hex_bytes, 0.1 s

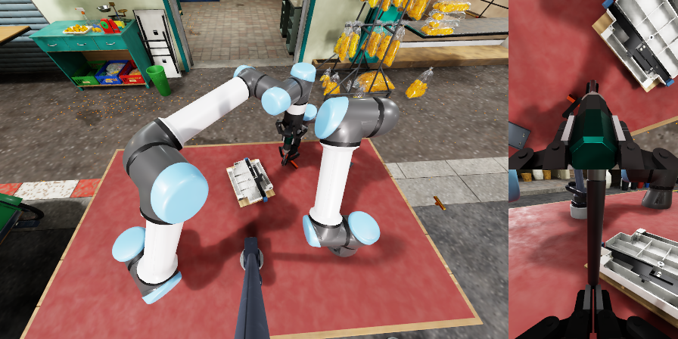R 168 749 559, -42 35 -84, -90 -1 44, 2. L 155 548 539, 0 100 -3, -94 1 34, 33. Camera 852, 0 83 56, 100 0 0

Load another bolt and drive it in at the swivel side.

800802801800800800FFF7FF8008097F88008E3FF3
